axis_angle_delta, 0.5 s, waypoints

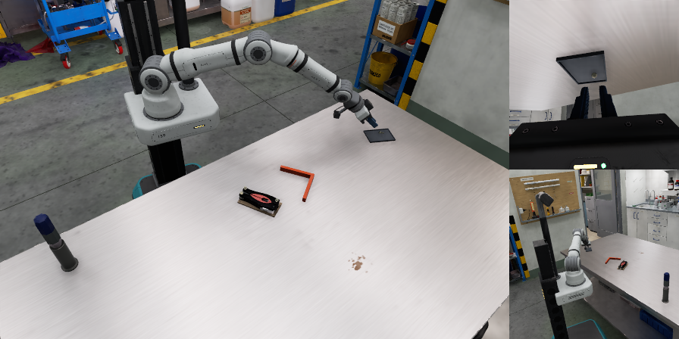R 434 793 63, 26 67 -70, -93 36 -1, 17. Base. Camera 1333 -184 979, -64 31 -70, 41 91 2

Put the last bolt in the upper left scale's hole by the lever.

position: 1.3 3.2 -0.9; rotation: 0.88 -0.37 -0.29 5.5
base: 0.0 0.0 0.0
